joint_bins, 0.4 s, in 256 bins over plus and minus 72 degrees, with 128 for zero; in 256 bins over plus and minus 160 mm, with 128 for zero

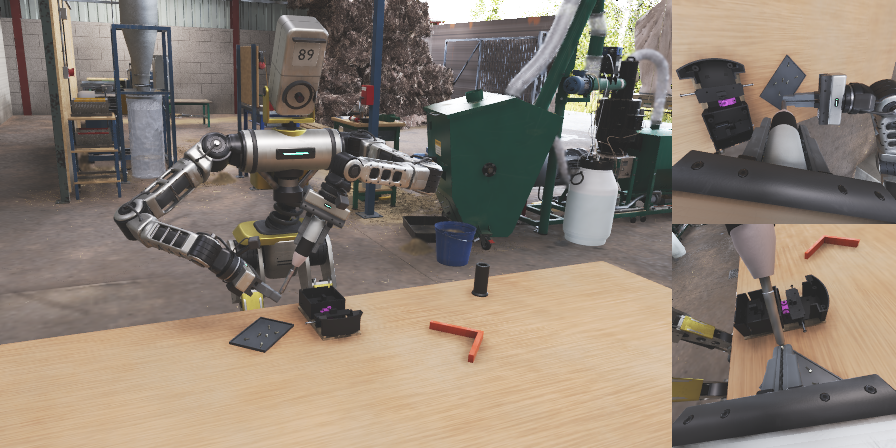R joints 36 52 -47 97 -74 64 -70, 428 -147 88, 1 78 -63, 100 1 3, 2. L joints 82 18 -76 95 -90 74 -123, 429 -68 215, -1 -47 -88, -31 -84 45, 36. Torso joints 389. Base. Camera 1658 -474 643, -89 35 -28, 36 93 3

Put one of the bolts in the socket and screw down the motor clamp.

128 128 128 128 128 128 129 0 128 128 128 128 129 128 131 61 128 128 128 128
